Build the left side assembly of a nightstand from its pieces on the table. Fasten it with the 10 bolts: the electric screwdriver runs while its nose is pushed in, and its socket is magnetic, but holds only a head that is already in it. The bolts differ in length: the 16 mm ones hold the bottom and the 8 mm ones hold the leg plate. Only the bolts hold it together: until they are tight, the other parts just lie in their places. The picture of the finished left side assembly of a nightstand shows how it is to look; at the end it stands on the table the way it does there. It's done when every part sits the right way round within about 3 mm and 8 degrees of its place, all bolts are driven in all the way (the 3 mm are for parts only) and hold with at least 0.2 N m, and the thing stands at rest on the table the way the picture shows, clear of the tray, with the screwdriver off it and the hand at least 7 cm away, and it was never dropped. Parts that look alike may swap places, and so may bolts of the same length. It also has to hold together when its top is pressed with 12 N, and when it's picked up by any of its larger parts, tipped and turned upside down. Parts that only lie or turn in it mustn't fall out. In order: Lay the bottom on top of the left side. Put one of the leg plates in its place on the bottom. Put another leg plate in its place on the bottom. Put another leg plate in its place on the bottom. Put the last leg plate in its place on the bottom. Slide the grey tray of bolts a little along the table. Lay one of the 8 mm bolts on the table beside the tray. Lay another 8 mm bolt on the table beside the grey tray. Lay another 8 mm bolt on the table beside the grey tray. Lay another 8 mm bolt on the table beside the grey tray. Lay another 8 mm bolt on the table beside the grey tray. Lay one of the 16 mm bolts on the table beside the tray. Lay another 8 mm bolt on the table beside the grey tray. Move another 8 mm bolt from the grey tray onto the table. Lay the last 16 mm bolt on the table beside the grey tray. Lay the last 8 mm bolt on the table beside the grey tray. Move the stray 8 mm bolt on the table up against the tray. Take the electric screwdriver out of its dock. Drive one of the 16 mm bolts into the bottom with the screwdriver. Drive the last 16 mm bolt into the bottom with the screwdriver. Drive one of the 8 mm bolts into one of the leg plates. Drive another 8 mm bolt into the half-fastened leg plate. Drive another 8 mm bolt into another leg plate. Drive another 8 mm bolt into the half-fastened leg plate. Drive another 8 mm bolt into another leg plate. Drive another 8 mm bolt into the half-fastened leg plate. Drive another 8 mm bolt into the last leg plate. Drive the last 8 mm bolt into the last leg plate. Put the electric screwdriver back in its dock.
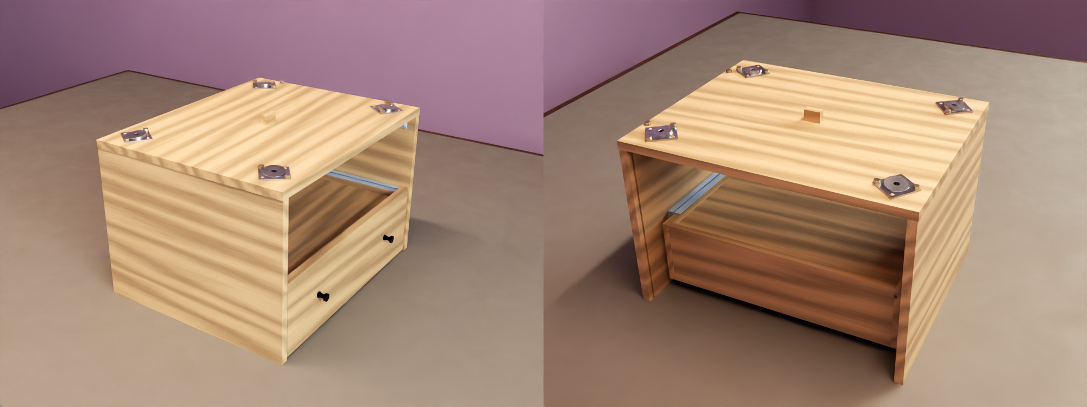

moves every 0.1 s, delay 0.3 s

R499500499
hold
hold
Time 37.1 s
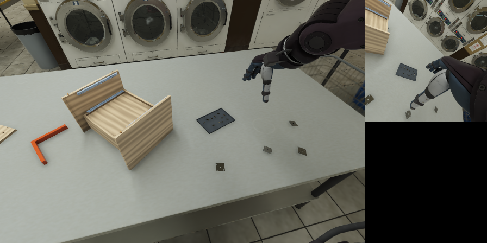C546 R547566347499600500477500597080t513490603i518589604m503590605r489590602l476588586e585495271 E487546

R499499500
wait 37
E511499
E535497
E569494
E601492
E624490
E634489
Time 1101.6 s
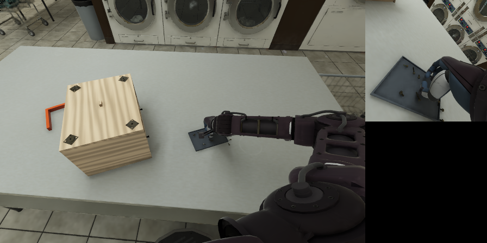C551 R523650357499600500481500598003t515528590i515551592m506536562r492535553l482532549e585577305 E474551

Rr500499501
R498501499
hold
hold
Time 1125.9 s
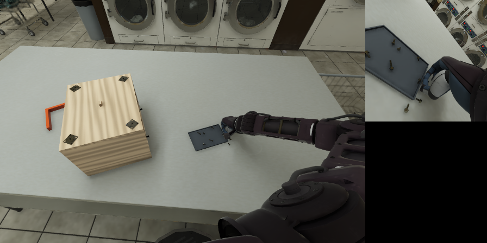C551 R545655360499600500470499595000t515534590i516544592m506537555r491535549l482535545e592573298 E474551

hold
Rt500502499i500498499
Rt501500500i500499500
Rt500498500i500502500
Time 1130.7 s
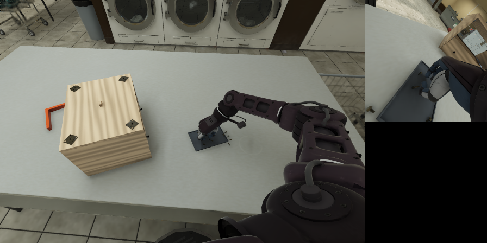C551 R524650349500600500409500458004t514527590i515552592m506537562r491534555l482533550e577578311 E474551

R494506495500487500500e487500508
R499507496500494500500
hold
hold
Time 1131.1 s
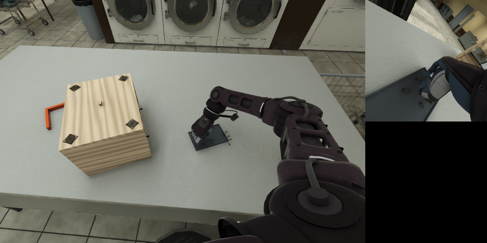C551 R519650346500600500430500428004t514527590i515552592m506537562r491534555l482533550e568579316 E474551

hold
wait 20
R502500497
R504500495
R504501496500501499500
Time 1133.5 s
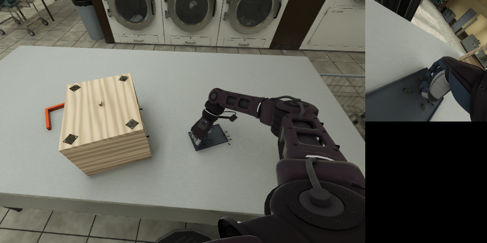C551 R519652346500600500433500426004t514527590i515552592m506537562r491534555l482533550e566579317 E474551

R503502498
R503501501500500500500
R504499503e498496502
R504499504
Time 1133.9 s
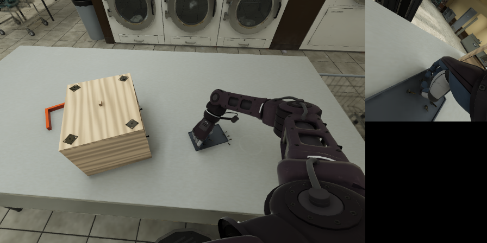C551 R521652345501600499432500427004t514527590i515552592m506537562r491534555l482533550e567579317 E474551

R504500504
R504500503
R504499504
R504499504e498496504
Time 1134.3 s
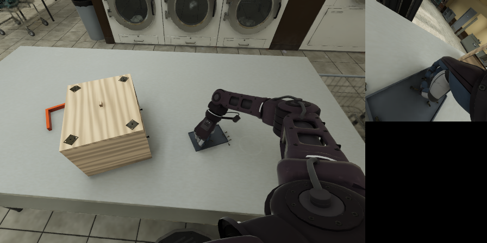C551 R523653346501600499432500426004t514527590i515552592m506537562r491534555l482533550e567579317 E474551

R503499503
R501496503
R498493502t500501500i500499500
R492492503t500504498i500496498r500500499l500500499e495494505
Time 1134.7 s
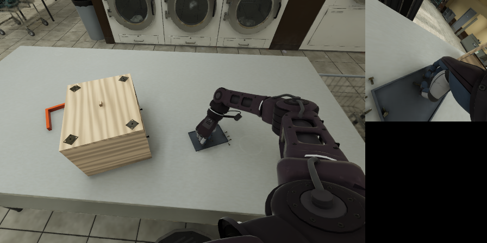C551 R524653348501600499432500426004t514527590i515552592m506537562r491534555l482533550e566578318 E474551

R489493503t501507497i501493497m500500498r500500497l501500498
R491496502t501508496i502493496m500500497
Rt500498502i500502502m499500501r500500501l500500501
Ri499505503
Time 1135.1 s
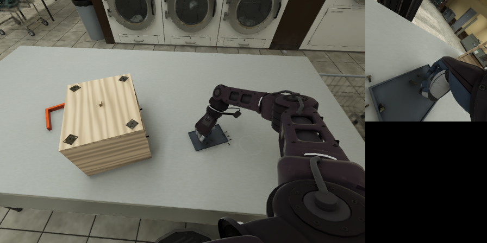C551 R523650350501600499432500426001t515529589i515550591m506536562r491534555l482533550e565576319 E474551

R500499499
Rm500500501
Rt500499500
hold
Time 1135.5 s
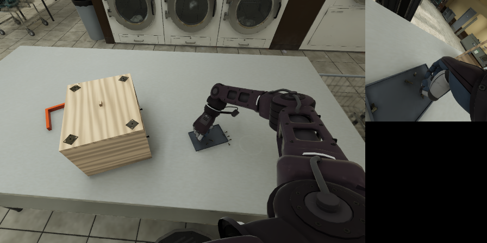C551 R521650350501600499432500426001t515530590i516550592m505536562r492534555l482532550e564576320 E474551

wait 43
R500499499500505500500
R502499498500516500500
R503500497500525500500e524493490
R504499497500529500500
R503499497500530500500
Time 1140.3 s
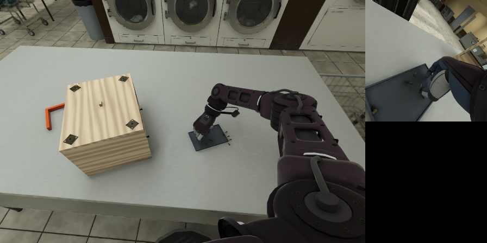C551 R521650350501600499428500430002t515529590i515551592m505536562r491534555l482533550e565575319 E474551

R503499497500529500500
R503499497501529500500
R503499497501529500500
R503499497500529501500
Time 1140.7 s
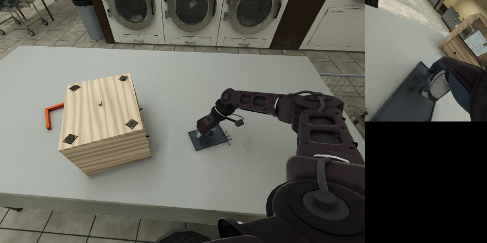C551 R523649349501600499406500465002t515529590i515551592m505536562r491534555l482533550e575572315 E474551

R503499497500529501500
R503499497500528500500e511487494
R502499498500527500500
R502499498500525500500
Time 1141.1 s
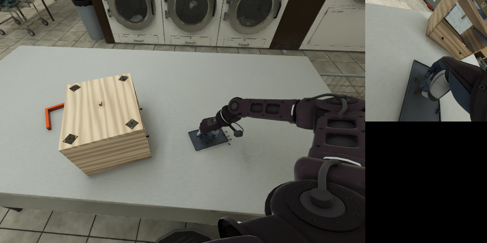C551 R524649348500600499400500507002t515529590i515551592m505536562r491534555l482533550e583569310 E474551

R502500497500524500500
R502500496500523500500e509505489
R500501497500520501500
R500504498500516500500
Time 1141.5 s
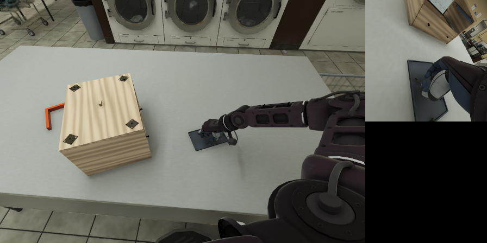C551 R525649348500600499410501544002t515529590i515551592m505536562r491534555l482533550e587564308 E474551

R499505499501510500500
R499504499
hold
hold
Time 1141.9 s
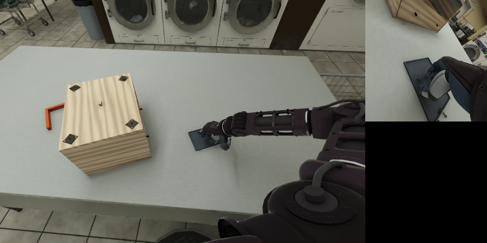C551 R525650347499600499424500565002t515529590i515551592m505536562r491534555l482533550e589567304 E474551

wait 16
R499500498
R498501496500499500500
R497502495
R497502495499499500500
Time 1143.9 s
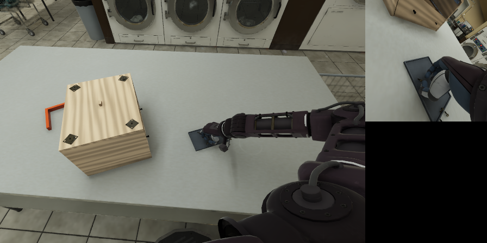C551 R525651347499600500425500567002t515529590i515551592m505536562r491534555l482533550e589568304 E474551

R497502496
R498502498500499500500
R498502499
R499503499
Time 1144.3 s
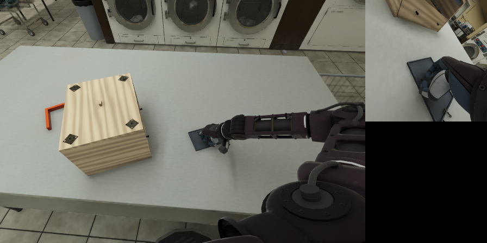C551 R524652345499600499425500566002t515529590i515551592m505536562r491534555l482533550e589568304 E474551

R499503499
R499502499
R499500499
hold
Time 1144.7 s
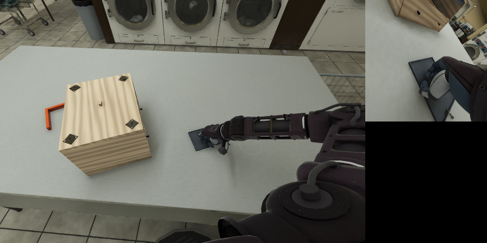C551 R524653345499600499424500565002t515529590i515551592m505536562r491534555l482533550e589569304 E474551

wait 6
R500500500
hold
R501500500500500499500t500504501i501495500
hold
Rt499504500i500494499
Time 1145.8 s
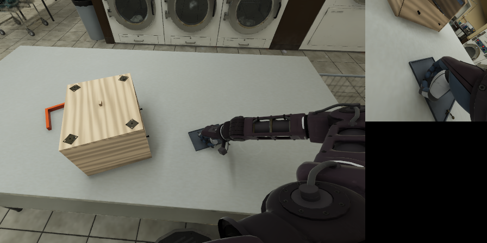C551 R524653345499600499424500565002t515529590i515551592m505536562r491534555l482533550e589569304 E474551

Rt500504499i500495499
R499500499t500504500
Rt500499500i500499500
R499501499t501502498i501497498m500500499r500500499l500500499
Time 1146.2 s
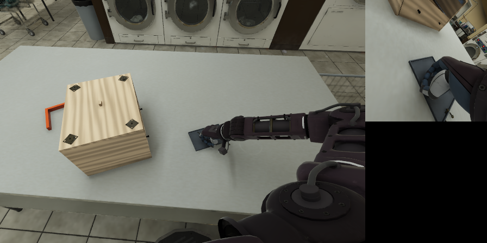C551 R524653345500600499424501565000t514533591i516545592m505536562r491534555l482533550e589569304 E474551

Rm500500497r500500497l501500498
Rt501504498i501496498
Rm500500497l501500498
Rm500500497r500500498l500500498
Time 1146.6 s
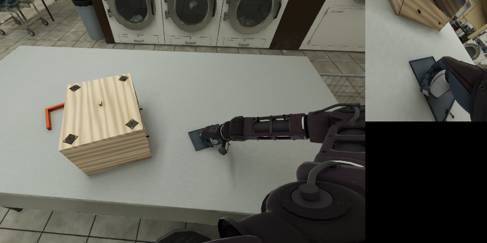C551 R524653345500600499424501565000t515533590i516544592m505536562r492534555l482533550e589569304 E474551

Rr500500498
Rm500500498r500500498l500501498
Rm500501498r500501498e502507494
hold
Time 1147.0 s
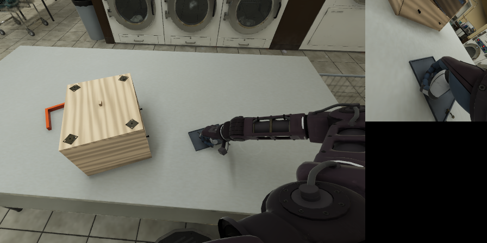C551 R524653345500600499424501565000t515533590i516544592m505536558r492534552l482533547e589569304 E474551

R500498499l500501499
R499495500501500500500
R500493500
R501493500
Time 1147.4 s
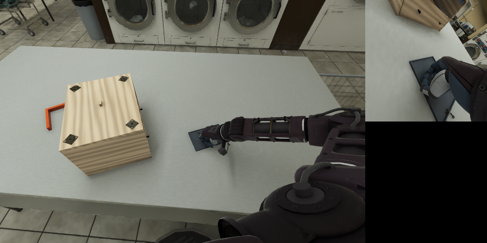C551 R524654345500600499424501565000t515533591i516544592m505537556r492535550l482534545e589571302 E474551

R502493502
R503493504
R503495504
R501498502
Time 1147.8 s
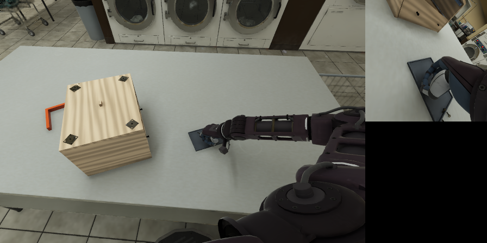C551 R525651345500600500424500565000t515533591i516544592m505537555r492535549l482534545e590570302 E474551

hold
hold
hold
hold
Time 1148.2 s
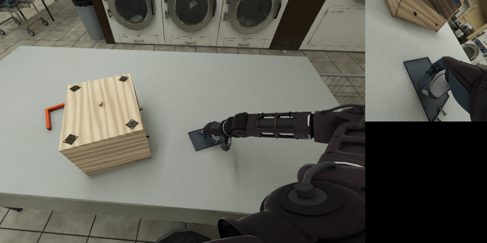C551 R526650347500600500424500565000t515533591i516544592m505537555r492535549l482534545e591569302 E474551

hold
hold
hold
hold
hold
Ri500496497
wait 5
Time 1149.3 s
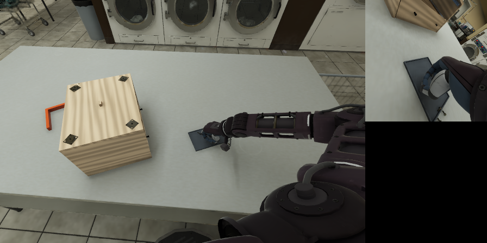C551 R526650347500600500424500565000t515533591i516544592m505537555r492535549l482534545e591569302 E474551

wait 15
Rt500503498
hold
hold
R502499502500502500500
R509499509500508500500
R516499516500515500500
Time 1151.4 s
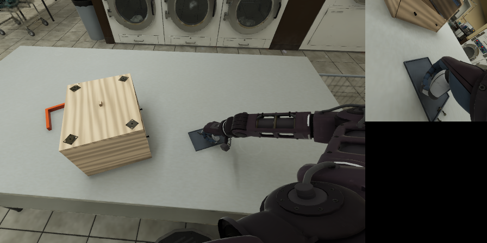C551 R526650347500600500424500565000t515533590i516544592m505537555r492535549l482534545e591569302 E474551

R519500519500518500500
R519500519500518500500
R519499518500517500500
R519499519500517500500
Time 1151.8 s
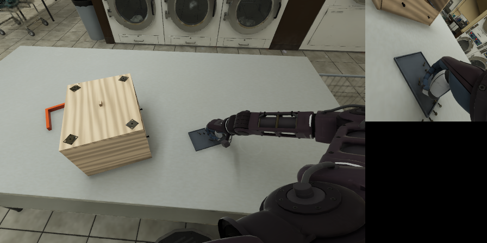C551 R530649352500600500435500576000t515533590i516544592m505537555r492535549l482534545e591568302 E474551

R519499519501518499500
R517500518501516499500
R512503513500512500500
R507506507500507500500
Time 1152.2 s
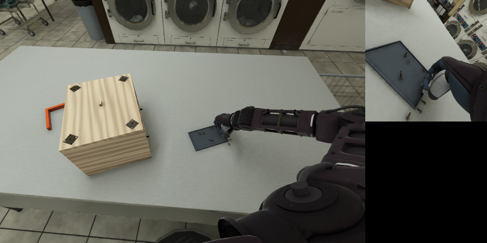C551 R539649360499600499456500590000t515533590i516544592m505537555r492535549l482534545e591569301 E474551

R502507502
R500508500t500503499
R499507499
R500505499
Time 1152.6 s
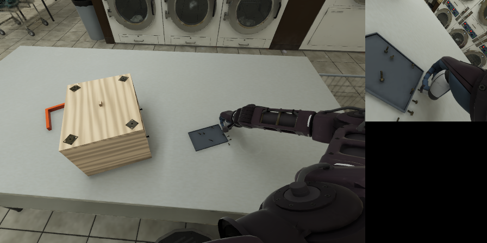C551 R544651365499600500470500595000t515533590i516544592m505537555r492535549l482534545e590571301 E474551

R499503499
R499501499
hold
hold
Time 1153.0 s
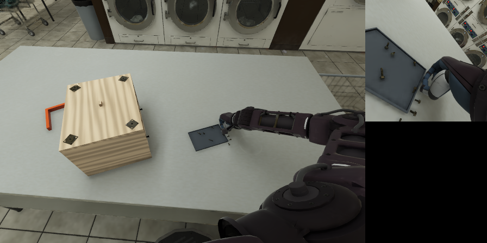C551 R544654365499600500470500595000t515533591i516544591m505537555r492535549l482534545e590573301 E474551

hold
Ri501496498
Rt500501499i500498499
Rt500499500i500501500
Rt500497500i500503500
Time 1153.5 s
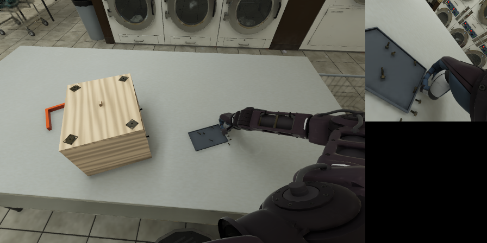C551 R544654365500600500470500595000t515533590i516544591m505537555r492535549l482534545e589573301 E474551

hold
Rt500499500
hold
hold
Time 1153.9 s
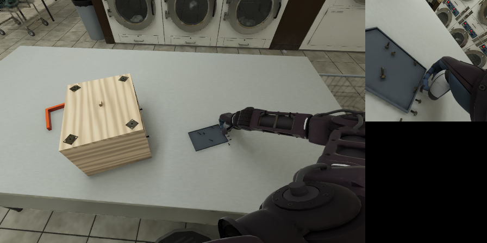C551 R544654365500600500470500595000t515532590i516545591m505537555r492535549l482534545e589573301 E474551

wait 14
R499498500
R499494500
R499491498500502500500t500498500i499503500
R500489496500507500500m500499503r500499502l500499502
R501491493500513500500t500497500i499503500m500500505r500499504l500499503
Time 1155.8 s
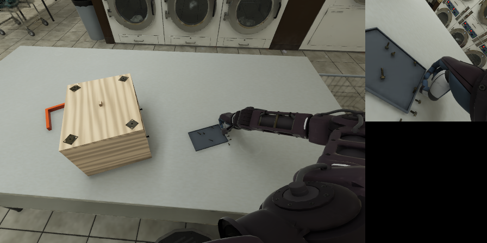C551 R543654365500600500470500595000t515531590i516547592m505537555r492535549l482534545e589573301 E474551

R502495490500520500500m500500502
R502498488500525500500i500502500m500500502r500500503l500500502e500502499
R503499486500527500500i500501500m500500502r500500502l501499503
R503498486500527500500t500499500i500501500r500500502
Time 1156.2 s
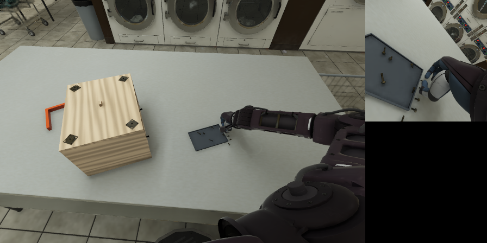C551 R544650363499600500483500598002t515529590i515550592m505537559r492534552l482533547e591571300 E474551

R503499487500527499500m500500502l500500501
R502501489500523499500
R499505493500513500500
R498506498500505500500m500500501
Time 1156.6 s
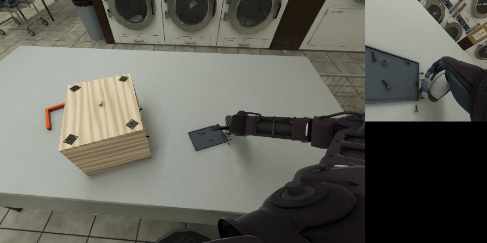C551 R545649358499600500522500598004t515528590i515552592m505537561r492534555l482532550e591573300 E474551

R499504499
hold
hold
hold
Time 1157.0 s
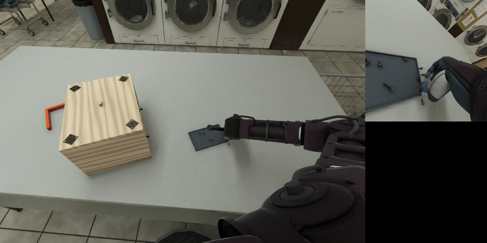C551 R546651356499600501538500592004t515527590i515552592m505536562r492534555l482533550e589576300 E474551

R499500500
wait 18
R496500501
R493501502
R494502502
R496503500
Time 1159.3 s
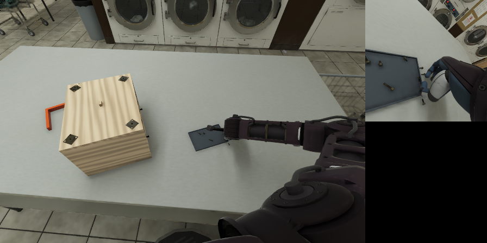C551 R546652356499600501538500592004t515527590i515552592m505536562r492534555l482533550e589577300 E474551

R496502497
R495501495
R495499495
R496499495
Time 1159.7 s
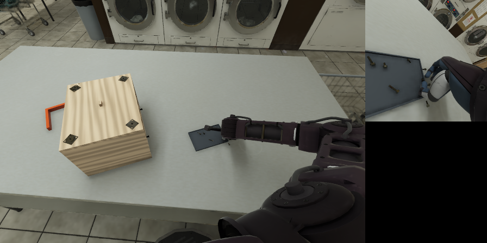C551 R544653356499600501538500592004t515527590i515552592m505536562r492534555l482533550e587579301 E474551

R496499494
R496500494
R496499495
R496497495
